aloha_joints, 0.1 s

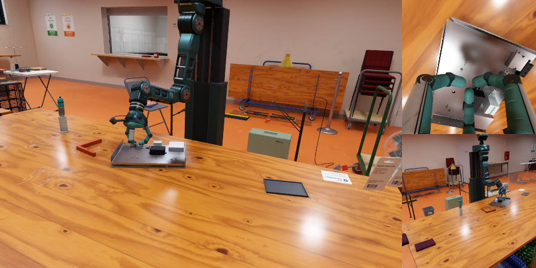R joints 6 6 101 18 -72 152, 475 -11 67, 0 -1 -100, -93 -37 1, 15, tips 0 -16 136, 14 8 137, -14 8 136. Torso joints 715. Base. Camera 1225 714 494, -83 -45 -34, -49 87 5
[0.109, 0.110, 1.763, 0.316, -1.254, 2.653, 0.10, 0.000, -0.016, 0.136, 0.014, 0.008, 0.137, -0.014, 0.008, 0.136, 0.715, 0.000, 0.000, 0.000]

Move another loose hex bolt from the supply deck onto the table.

[0.071, 0.123, 1.739, 0.324, -1.241, 2.653, 0.10, 0.000, -0.015, 0.136, 0.013, 0.008, 0.137, -0.014, 0.008, 0.136, 0.715, 0.000, 0.000, 0.000]
